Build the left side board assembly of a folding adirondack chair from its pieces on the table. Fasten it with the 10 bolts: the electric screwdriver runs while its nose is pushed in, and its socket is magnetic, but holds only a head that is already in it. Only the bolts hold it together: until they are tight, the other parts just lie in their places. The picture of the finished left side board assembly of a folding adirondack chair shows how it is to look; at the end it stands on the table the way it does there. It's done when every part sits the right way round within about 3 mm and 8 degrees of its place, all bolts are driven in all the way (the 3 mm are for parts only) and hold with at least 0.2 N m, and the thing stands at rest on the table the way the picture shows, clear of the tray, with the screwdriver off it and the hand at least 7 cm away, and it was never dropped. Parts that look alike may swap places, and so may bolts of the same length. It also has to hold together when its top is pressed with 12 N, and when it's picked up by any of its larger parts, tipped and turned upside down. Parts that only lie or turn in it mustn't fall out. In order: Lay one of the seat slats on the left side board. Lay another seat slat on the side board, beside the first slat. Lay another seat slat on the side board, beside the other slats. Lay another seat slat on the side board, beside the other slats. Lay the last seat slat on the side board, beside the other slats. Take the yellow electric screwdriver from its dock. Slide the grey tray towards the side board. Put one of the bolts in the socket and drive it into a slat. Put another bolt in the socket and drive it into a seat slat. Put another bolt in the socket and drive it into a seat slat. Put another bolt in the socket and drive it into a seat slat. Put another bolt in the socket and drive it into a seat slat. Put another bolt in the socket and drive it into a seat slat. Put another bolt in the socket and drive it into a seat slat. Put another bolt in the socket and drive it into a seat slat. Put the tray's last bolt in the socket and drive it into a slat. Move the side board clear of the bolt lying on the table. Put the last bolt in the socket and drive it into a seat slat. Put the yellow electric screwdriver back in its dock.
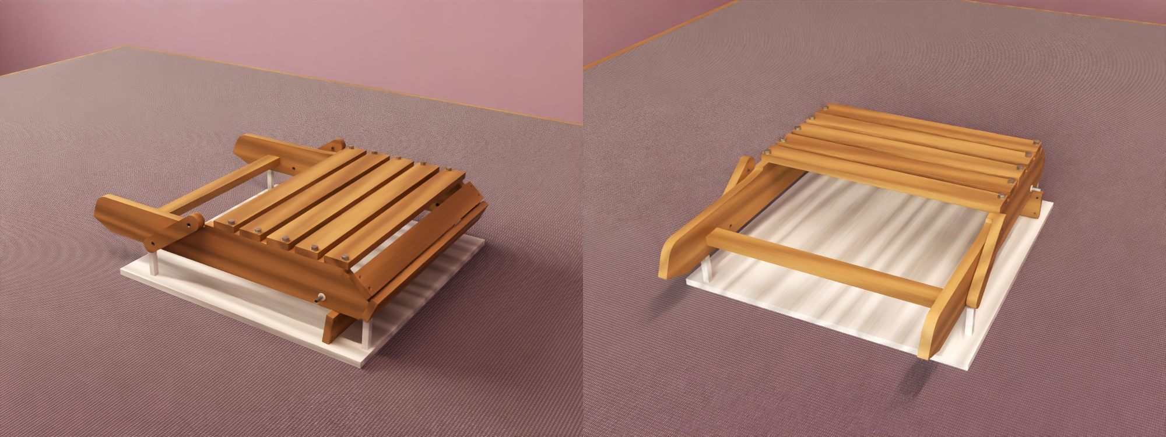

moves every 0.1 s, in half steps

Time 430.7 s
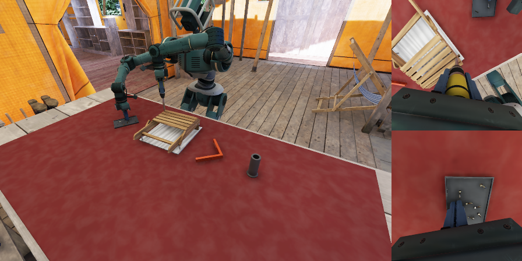C534 R388651499500600500563500423002e383580571 L454599490499600500482500598034e526532470

hold
hold
hold
hold
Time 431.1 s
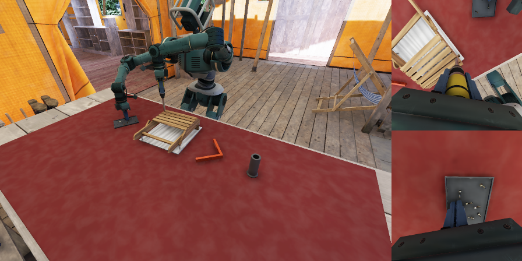C534 R388651499500600500563500423002e383580571 L454599490499600500482500598034e525532470

hold
hold
hold
L500510503
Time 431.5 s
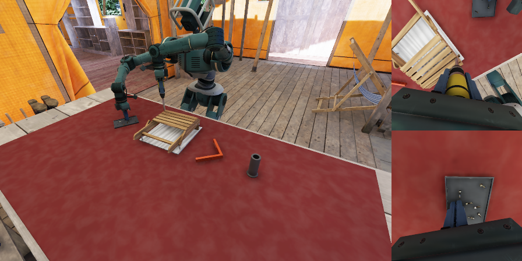C534 R388651499500600500563500423002e383580571 L454599490499600500482500598034e525532470

L502510504
hold
hold
hold
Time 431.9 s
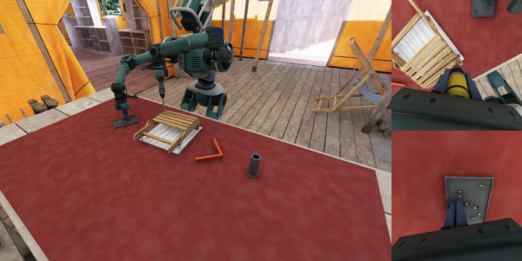C534 R388651499500600500563500423002e383580571 L454599491498600499482501598034e525531470

hold
hold
hold
hold
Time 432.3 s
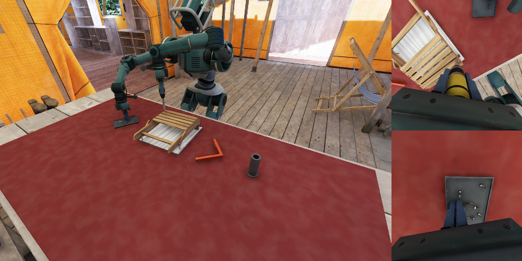C534 R388651498500600500563500423002e383580571 L454600491498600499482501598034e525532470

L500506503
hold
hold
hold
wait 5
